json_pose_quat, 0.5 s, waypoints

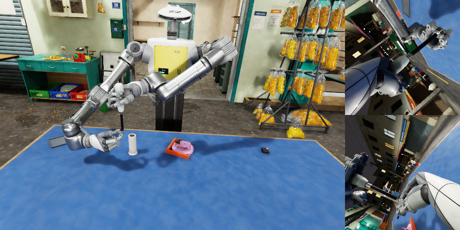R 664 -186 177, -45 86 22, 88 47 -4, 0, tips 19 44 122, 20 56 123, 7 48 68, -12 47 60. L 730 -194 341, 97 -23 -9, 24 96 16, 0, tips 19 -51 132, 17 -66 134, 7 -41 78, -9 -36 72. Base. Camera 1391 39 628, -90 -1 -43, -3 100 5
{"right": {"position": [0.664, -0.186, 0.177], "rotation": [0.675, -0.334, -0.530, -0.390], "gripper": 0.000, "thumb": [0.019, 0.044, 0.122], "index": [0.020, 0.056, 0.123], "middle": [0.007, 0.048, 0.068], "ring": [-0.012, 0.047, 0.060]}, "left": {"position": [0.730, -0.194, 0.341], "rotation": [0.674, 0.146, 0.724, -0.025], "gripper": 0.000, "thumb": [0.019, -0.051, 0.132], "index": [0.017, -0.066, 0.134], "middle": [0.007, -0.041, 0.078], "ring": [-0.009, -0.036, 0.072]}, "base": [0.000, 0.000, 0.000]}

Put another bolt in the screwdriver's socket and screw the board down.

{"right": {"position": [0.665, -0.186, 0.180], "gripper": 0.001, "thumb": [0.022, 0.049, 0.120], "index": [0.020, 0.053, 0.122]}, "left": {"rotation": [0.672, 0.147, 0.726, -0.025], "thumb": [0.018, -0.052, 0.132], "middle": [0.007, -0.042, 0.074], "ring": [-0.010, -0.041, 0.067]}}
